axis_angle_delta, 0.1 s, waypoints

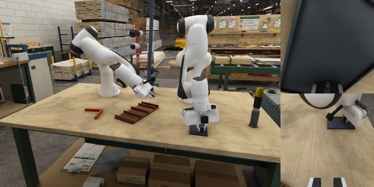R 455 120 150, 0 78 -63, 100 -1 0, 18. L 561 419 19, 17 10 -98, -44 90 2, 10. Camera 1548 340 538, -92 -25 -31, -25 97 -2

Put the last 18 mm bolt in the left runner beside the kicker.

right position: 0.0 0.0 0.0; rotation: 0.33 0.94 0.03 0.1
left position: 0.0 0.1 -0.1; rotation: 0.51 0.61 -0.61 0.3
